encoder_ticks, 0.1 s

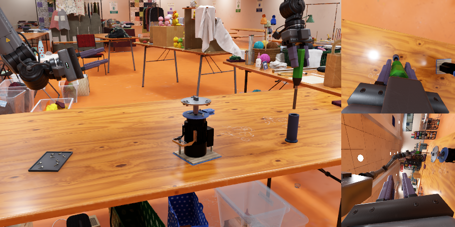R joints -4 62 -78 91 39 69 -63, 190 -202 1115, 29 93 24, 29 15 -94, 24. L joints 69 77 -111 99 -30 -12 91, 429 455 1061, 33 -8 -94, -24 -97 0, 37. Torso joints 718. Base. Camera 1160 -602 1236, -79 53 -29, 56 83 -1
2004,2749,1156,3086,2486,2831,1328,24,2838,2923,787,3179,1709,1913,3088,37,718,0,0,2048

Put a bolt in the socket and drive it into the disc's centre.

2004,2749,1157,3086,2486,2831,1329,24,2860,2948,807,3211,1667,1911,3094,0,719,0,0,2048
